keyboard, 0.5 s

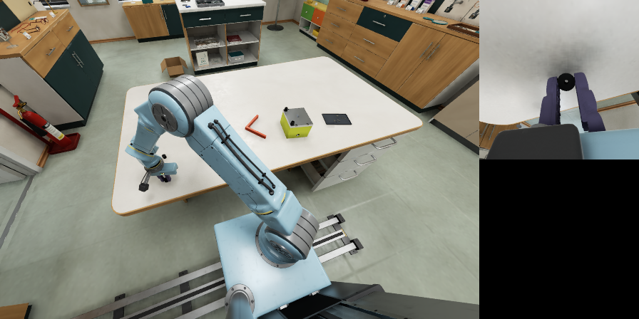R -333 620 337, 1 100 -7, 100 0 7, 17. Base. Camera 1407, 0 81 58, 100 0 0

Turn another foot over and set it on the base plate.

> a1 f1 w2 k20 l1 x17
